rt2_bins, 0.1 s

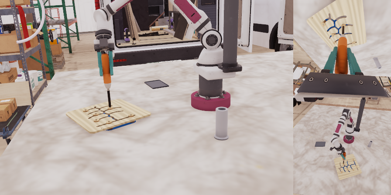R 440 -14 185, 3 41 -91, -100 6 -1, 31. Camera 439 1155 443, -13 -94 -31, -99 15 -6

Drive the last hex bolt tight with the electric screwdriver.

0 128 128 128 128 128 128 255
